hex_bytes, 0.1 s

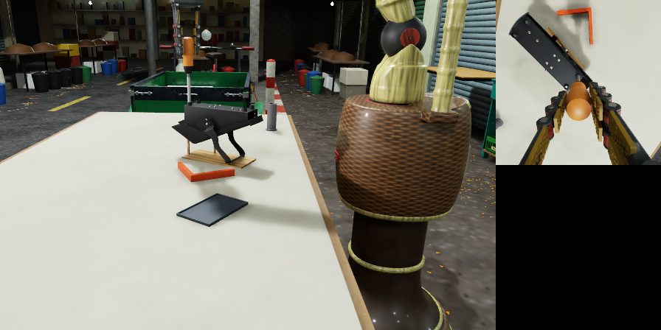R -182 53 1286, -1 100 -2, -92 -1 -38, 36. Base. Camera 400, 0 31 95, 100 -1 0

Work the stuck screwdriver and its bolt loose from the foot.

800800800800800800D86800800800
